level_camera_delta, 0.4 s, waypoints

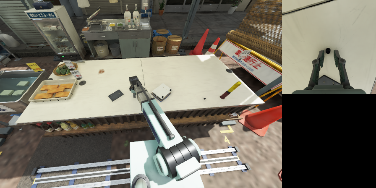R -66 816 607, 0 100 0, -8 0 -100, 30. Base. Head -5 52. Camera 852, 0 79 61, 100 0 0

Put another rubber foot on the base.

R501522504 B500500500
